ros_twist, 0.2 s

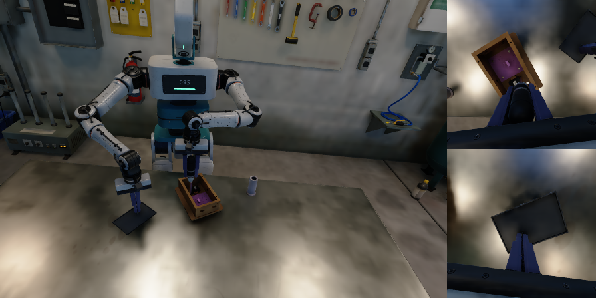R 527 -222 16, 0 0 -100, 23 -97 0, 2. L 472 9 149, 0 0 -100, -5 -100 0, 34. Base. Camera 1312 -71 855, -80 20 -56, 19 98 9

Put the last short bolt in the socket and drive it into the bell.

right_twist: {linear: {x: 0.000, y: 0.000, z: 0.000}, angular: {x: 0.00, y: 0.00, z: 0.00}}
right_gripper: {position: 0.000}
left_twist: {linear: {x: 0.000, y: 0.000, z: 0.000}, angular: {x: 0.00, y: 0.00, z: 0.00}}
left_gripper: {position: 0.024}
cmd_vel: {linear: {x: 0.000, y: 0.000}, angular: {z: 0.00}}
